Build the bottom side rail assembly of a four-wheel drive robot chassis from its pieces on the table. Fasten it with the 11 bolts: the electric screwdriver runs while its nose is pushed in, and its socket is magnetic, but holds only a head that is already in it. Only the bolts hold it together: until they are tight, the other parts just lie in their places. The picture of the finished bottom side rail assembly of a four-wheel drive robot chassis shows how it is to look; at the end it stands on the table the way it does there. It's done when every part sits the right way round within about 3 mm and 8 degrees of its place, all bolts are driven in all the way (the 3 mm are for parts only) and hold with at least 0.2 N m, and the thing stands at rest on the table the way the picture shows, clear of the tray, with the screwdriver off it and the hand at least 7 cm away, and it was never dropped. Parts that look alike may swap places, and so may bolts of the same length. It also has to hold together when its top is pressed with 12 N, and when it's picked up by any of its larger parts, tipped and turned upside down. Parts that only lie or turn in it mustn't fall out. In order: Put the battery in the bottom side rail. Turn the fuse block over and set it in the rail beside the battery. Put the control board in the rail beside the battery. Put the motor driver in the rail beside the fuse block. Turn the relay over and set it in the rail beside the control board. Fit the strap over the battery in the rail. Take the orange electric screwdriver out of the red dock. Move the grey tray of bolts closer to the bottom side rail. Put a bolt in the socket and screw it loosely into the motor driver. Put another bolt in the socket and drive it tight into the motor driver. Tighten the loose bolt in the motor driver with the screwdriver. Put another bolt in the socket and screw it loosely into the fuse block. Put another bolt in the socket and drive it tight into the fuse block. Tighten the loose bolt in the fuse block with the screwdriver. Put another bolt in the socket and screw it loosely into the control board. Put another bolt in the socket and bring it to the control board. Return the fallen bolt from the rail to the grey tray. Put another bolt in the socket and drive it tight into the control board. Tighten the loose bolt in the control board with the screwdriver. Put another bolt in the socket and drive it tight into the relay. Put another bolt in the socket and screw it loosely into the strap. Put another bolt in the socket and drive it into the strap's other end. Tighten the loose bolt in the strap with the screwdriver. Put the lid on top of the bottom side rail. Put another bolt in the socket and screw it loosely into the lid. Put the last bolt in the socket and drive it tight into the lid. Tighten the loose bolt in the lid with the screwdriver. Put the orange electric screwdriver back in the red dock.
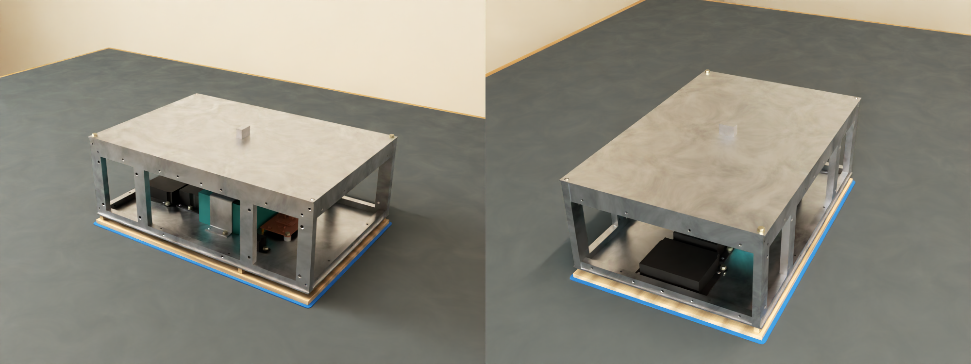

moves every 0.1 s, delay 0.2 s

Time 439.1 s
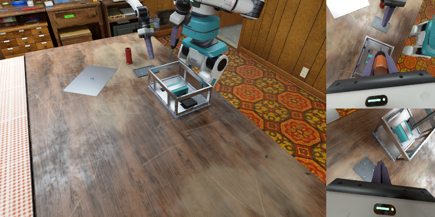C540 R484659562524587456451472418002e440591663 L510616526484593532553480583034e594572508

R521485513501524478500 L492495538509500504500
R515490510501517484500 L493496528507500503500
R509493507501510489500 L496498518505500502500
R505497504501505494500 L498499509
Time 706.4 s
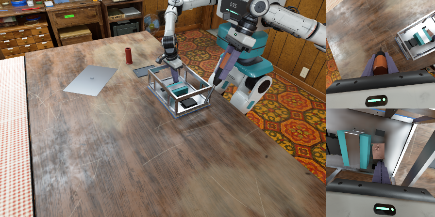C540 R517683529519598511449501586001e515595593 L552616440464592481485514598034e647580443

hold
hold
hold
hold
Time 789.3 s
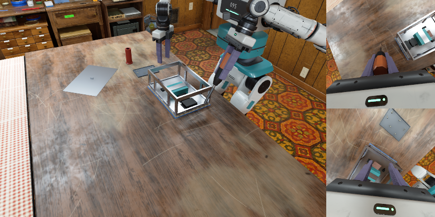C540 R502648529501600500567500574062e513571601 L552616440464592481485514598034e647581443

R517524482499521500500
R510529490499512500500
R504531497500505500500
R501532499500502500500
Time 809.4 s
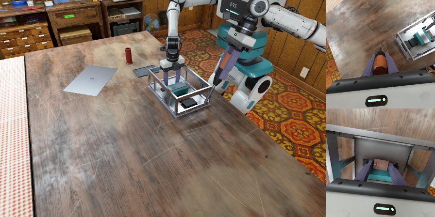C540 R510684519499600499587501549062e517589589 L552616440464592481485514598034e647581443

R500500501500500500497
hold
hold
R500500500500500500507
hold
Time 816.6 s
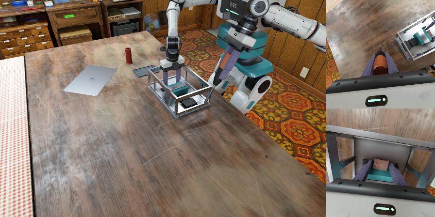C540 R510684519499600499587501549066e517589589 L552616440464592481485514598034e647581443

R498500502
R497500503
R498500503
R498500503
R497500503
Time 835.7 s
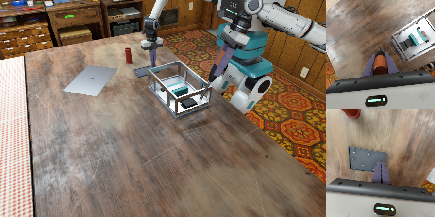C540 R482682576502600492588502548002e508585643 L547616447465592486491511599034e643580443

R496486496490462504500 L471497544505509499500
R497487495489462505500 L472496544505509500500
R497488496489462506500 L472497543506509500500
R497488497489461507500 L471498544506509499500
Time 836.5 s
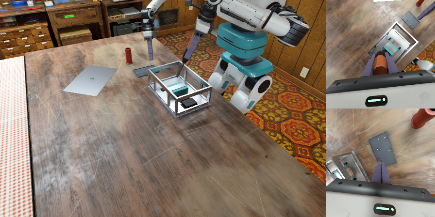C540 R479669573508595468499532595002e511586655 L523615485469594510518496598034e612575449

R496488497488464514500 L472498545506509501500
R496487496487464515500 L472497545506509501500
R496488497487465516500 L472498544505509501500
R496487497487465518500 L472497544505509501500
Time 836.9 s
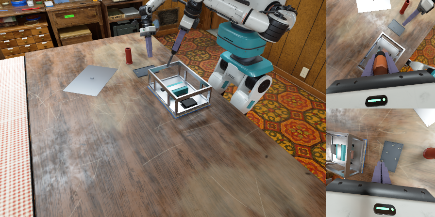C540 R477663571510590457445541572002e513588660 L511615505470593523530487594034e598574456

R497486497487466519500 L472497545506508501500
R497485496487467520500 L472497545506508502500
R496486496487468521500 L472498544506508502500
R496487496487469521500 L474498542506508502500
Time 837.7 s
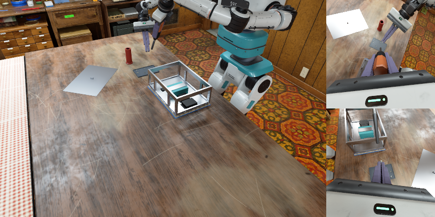C540 R474652568514576437402501480002e517594666 L488614542477587544553473581034e572577483

R500499499498496503500 L497498503
hold
hold
hold
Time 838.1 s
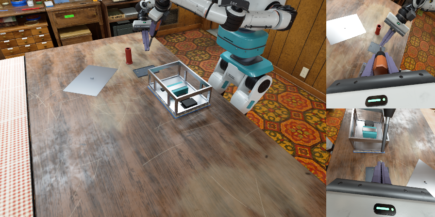C540 R474651568514574434405491470002e517595667 L485614546477585547555472579034e569577489

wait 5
R500499500500500501500
hold
R500500500
hold
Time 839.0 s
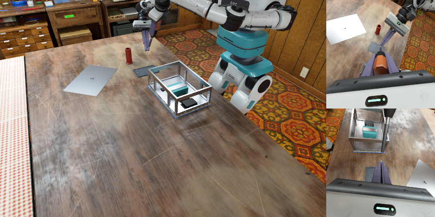C540 R474650568513574434405490470002e517595667 L485614546476585547555472579034e569577489

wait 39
L500499501500501500500
L499501502499504502500
L497505505498507504500
L496510508497512507500
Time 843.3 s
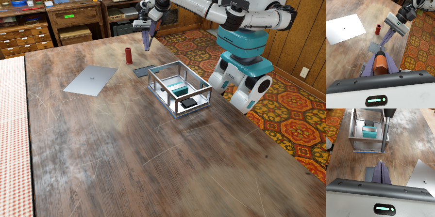C540 R474650568513574434405490470002e518595667 L484614546477585547558473577034e568577489

L495511509496514508500
L496509507497511506500
L498505504498506504500
R500499500 L500501501499503502500
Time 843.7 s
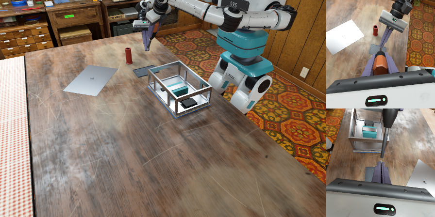C540 R474650568513574434405490470002e518595667 L483618549477585547571482568034e567579491

L500499500
hold
hold
hold
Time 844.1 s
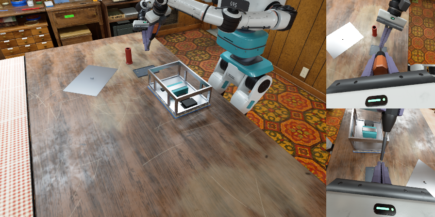C540 R474650568513574434405490470002e518595667 L482619550477585547574485565034e567580493

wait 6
L500500500
L500501501
L500502501502495498500
L499502501504488494500
L500501499501498498500
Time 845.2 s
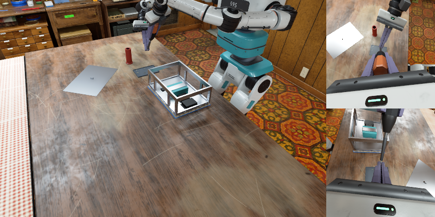C540 R474650568513574434405490470002e517595667 L482620551477585547574484566034e567580492

L501500500495518510500
L501500500496512507500
L501499500503488493500
L501499501503489494500
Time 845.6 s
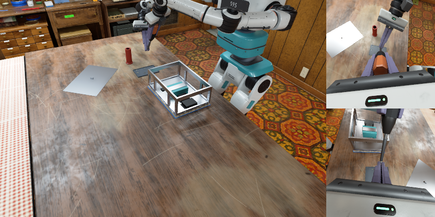C540 R474651568514574434405491470002e517595667 L482620551476585547579488561034e567581492

L500499502496512507500
L500499501496511506500
L499499500503488493500
L499499500504489493500
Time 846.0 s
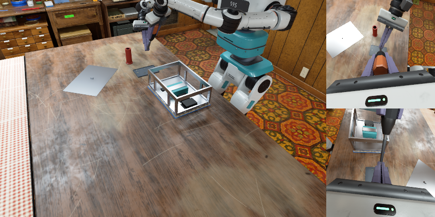C540 R474650568514574434405490470002e517595667 L482620551476585547577487563034e567581492

L500499499497512506500
L501499500497511507500
L501498500504487493500
L501498500509468482500
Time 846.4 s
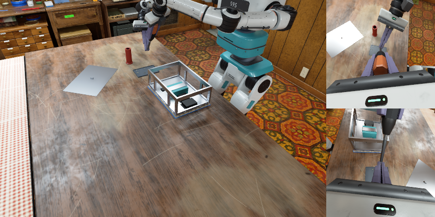C540 R474650568513574434405490470002e517595667 L482621551477585547578488561034e567581493

L500498500511462479500
L501498500507475486500
L501499500501496498500
L501499500498506503500
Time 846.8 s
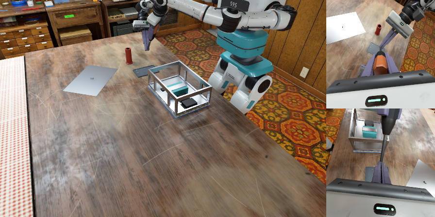C540 R474650568514574434405490470002e517595667 L482621551477585547545467583034e567580493

hold
hold
hold
hold
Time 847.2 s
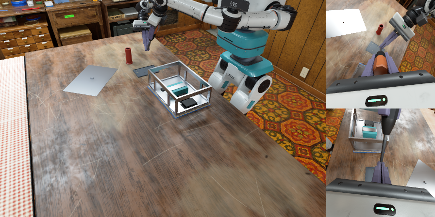C540 R474650568514574434405490470002e517595667 L482621551477585547543466583034e567580493

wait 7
R500500500500500500515
R500500500500500500508
hold
hold
hold
hold
hold
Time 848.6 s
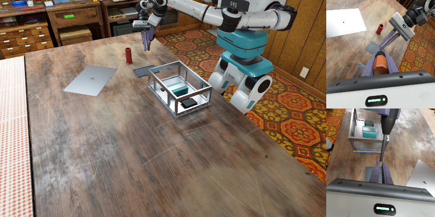C540 R474650568514574434405490470010e517595667 L482621551477586547543466583034e567580493

hold
hold
hold
hold
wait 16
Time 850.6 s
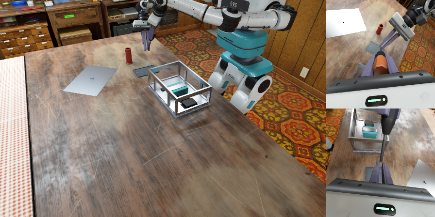C540 R474650568514574434405490470010e517595667 L482621551477585547543466583034e567580493

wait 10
L500498500
R500497503 L501495498
R499494506501499501500 L503491495
R497497506503493507500 L511491488496501499500
R495506503506485515500 L521494482491502497500
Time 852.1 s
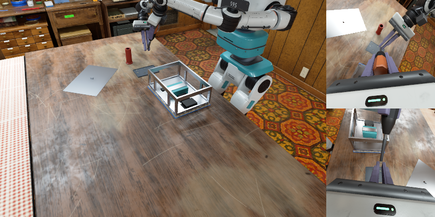C540 R474650569514574434405490470010e518595668 L482620550477585547543466583034e567579492

R495516498510476521500e490495484 L531499475486504495500
R495523494512471525500 L539502470482505492500e509483489
R495525492513468525500 L542502468480505491500
R495524492514466523503 L542500469480505491500
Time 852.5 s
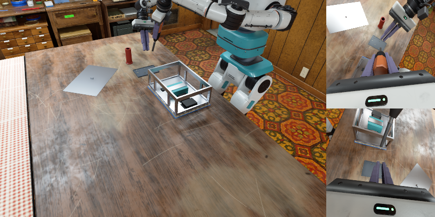C540 R472654569511584446422474444010e514593661 L493619541483593533546478586034e570574487

R494526493515465521503 L538508471481505491500
R493524492515464519503 L531514474484504492500
R493525493516464517503 L521524483490503494500
R494524493516464514496 L510531492
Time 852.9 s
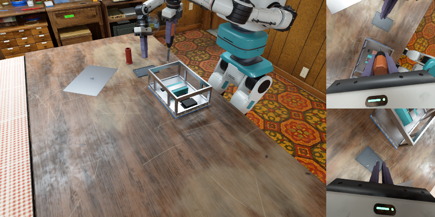C540 R469665566503595469471471409011e509593647 L509621529497600506550497586034e574568483

R495522493515466511500 L503532498
R495519494514471508500 L501528500
R497513496511479505505 L501520501
R498507498506487503500 L500512501
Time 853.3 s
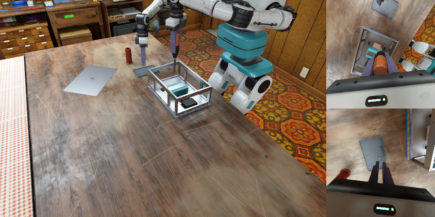C540 R467675562495599491526492404013e507594631 L513634525501600500552500586034e574575481

R499503500503494501500 L500505501
R500501500
hold
hold
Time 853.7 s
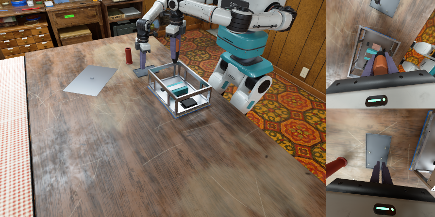C540 R466678562493600499542502409008e507594627 L513639526501600500552500586034e573576480

hold
hold
hold
hold
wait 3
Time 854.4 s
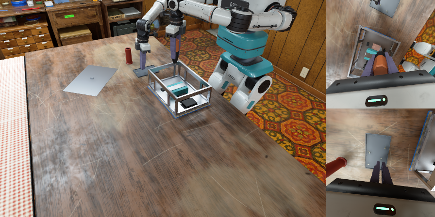C540 R466678562493600499542502409008e507594627 L513639526501600500552500586034e573576480

hold
hold
hold
hold
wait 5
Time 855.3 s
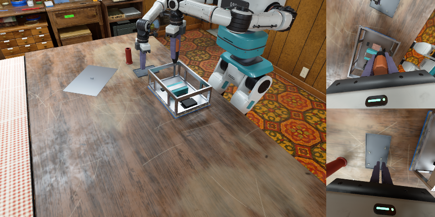C540 R466678562493600499542502409008e507594627 L513639526501600500552500586034e573576480

hold
hold
hold
hold
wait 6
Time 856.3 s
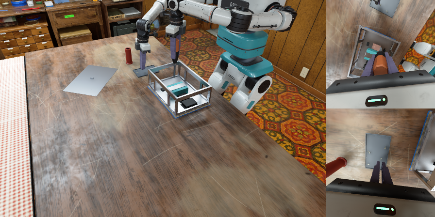C540 R466678562493600499542502409008e507594627 L513639526501600500552500586034e573576480

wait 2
L500501500
L500505500499500500500
L500511500
L500516501
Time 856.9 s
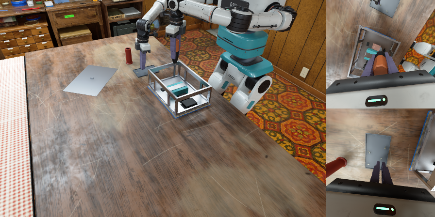C540 R466678562493600499542502409008e507594627 L513640526501600500552500586034e573577480

L500516501
L500512501
L500505500500500501500
L500501500
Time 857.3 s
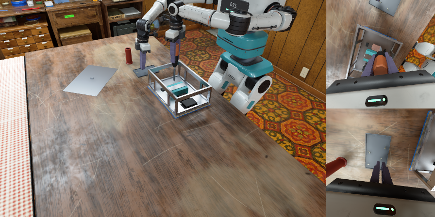C540 R466678562493600499542502409008e507594627 L513646526501600499552500586034e573580480

hold
hold
hold
hold
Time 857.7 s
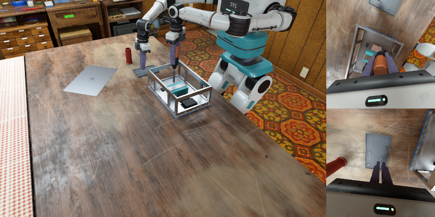C540 R466678562493600499542502409008e507594627 L513648526500600499552501586034e573580480

hold
hold
hold
hold
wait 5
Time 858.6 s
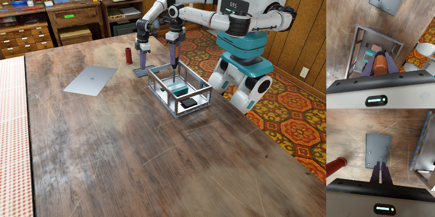C540 R466678562493600499542502409008e507594627 L513648526500600499552501586034e573580480

hold
hold
hold
hold
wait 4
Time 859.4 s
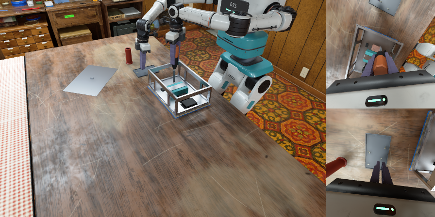C540 R466678562493600499542502409008e507594627 L513648526500600499552501586034e573580480

hold
hold
hold
hold
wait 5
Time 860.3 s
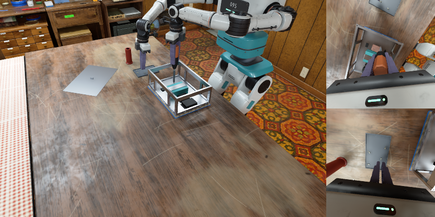C540 R466678562493600499542502409008e507594627 L513648526500600499552501586034e573580480

hold
hold
hold
hold
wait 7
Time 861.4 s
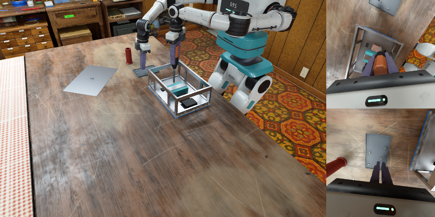C540 R466678562493600499542502409008e507594627 L513648526500600499552501586034e573580480

hold
hold
hold
hold
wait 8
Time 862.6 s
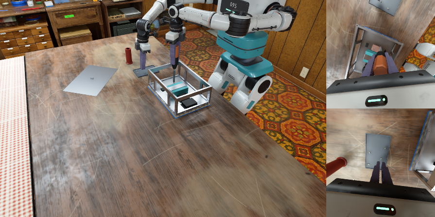C540 R466678562493600499542502409008e507594627 L513648526500600499552501586034e573580480

hold
hold
hold
hold
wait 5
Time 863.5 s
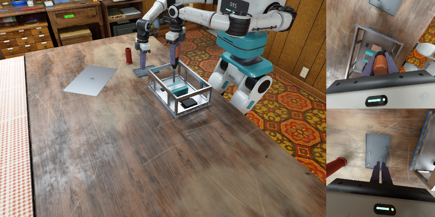C540 R466678562493600499542502409008e507594627 L513648526500600499552501586034e573580480

hold
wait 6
R500500500
R500501500 L500500500
R500502500 L500501500
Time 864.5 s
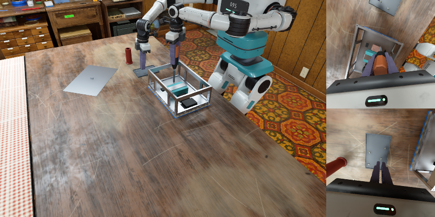C540 R466678562493600499542502409008e507594627 L513648526500600499552501586034e573580480

R499504501 L501502500
R499506501 L500502501
R499509500499500501500
R500511500 L500499501
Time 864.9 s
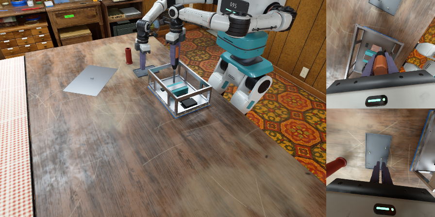C540 R466680562493600499542502409008e507595627 L513649526500600499552501586034e573581480

R500510501500501500500
R499508500 L500499500
R500506499 L500499499
R500504500 L501499499
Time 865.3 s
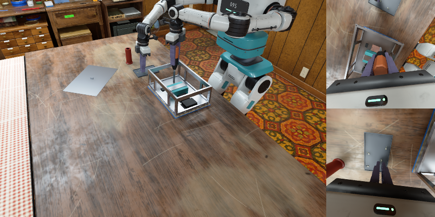C540 R465684562492600498541502409008e507597626 L513649526500600499552501586034e573581480

R500503500
R500503500 L501499500
R500503500 L501499501
R500503500 L500499501
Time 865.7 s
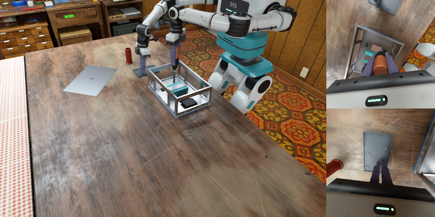C540 R466685562492600498541502409008e507598626 L513649526500600499552501586034e573581480

R500503500 L499500501
R500503500
R499502500 L500500500
R499502499 L500500500
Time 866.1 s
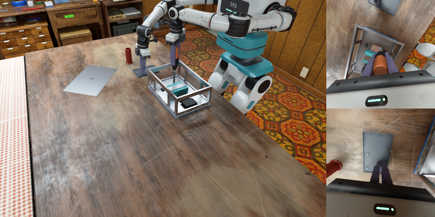C540 R465687562492600498541502409008e507599626 L513650526500600499552501586034e573581480

hold
hold
hold
hold
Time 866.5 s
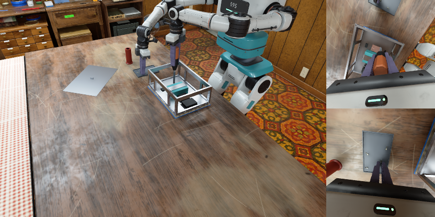C540 R465687562492600498541502409008e507599625 L513650526500600499552501586034e573582480

hold
hold
hold
hold
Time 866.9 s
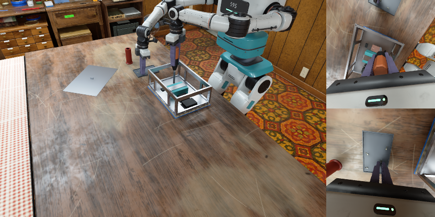C540 R465687562492600498541502409008e507599625 L513650526500600499552501586034e573582480

hold
hold
hold
hold
hold
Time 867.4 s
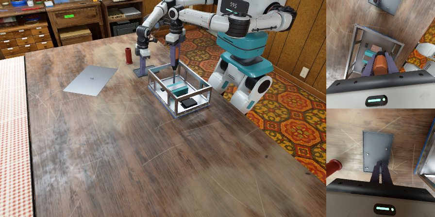C540 R465687562492600498541502409008e507599625 L513650526500600499552501586034e573582480

hold
hold
hold
hold
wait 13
